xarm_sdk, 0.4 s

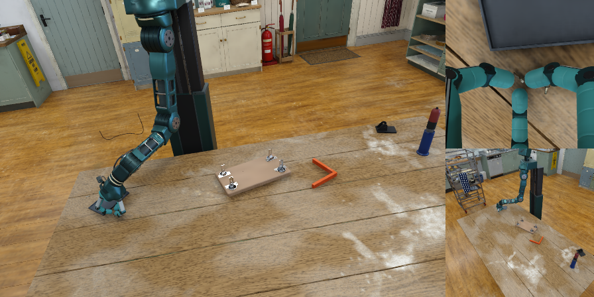R 442 -215 7, 11 -21 -97, -45 86 -24, 15, tips 0 -16 136, 13 8 137, -13 8 136. Base. Camera 1237 426 870, -81 -16 -56, -12 99 -11
arm.set_servo_cartesian([441.8, -214.6, 7.4, -166.2, 0.1, -152.1])
arm.set_gripper_position(85)
arm.move_thumb(0.0, -16.0, 136.4)
arm.move_index(13.5, 7.8, 136.7)
arm.move_middle(-13.3, 7.7, 136.4)
base.move(0.0, 0.0, 0.0)

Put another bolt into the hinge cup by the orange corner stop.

arm.set_servo_cartesian([441.4, -215.0, -0.7, -166.1, 0.1, -152.1])
arm.set_gripper_position(86)
arm.move_thumb(0.0, -16.1, 136.3)
arm.move_index(13.8, 7.7, 136.8)
arm.move_middle(-13.3, 7.9, 136.4)
base.move(-0.1, 0.0, 0.0)
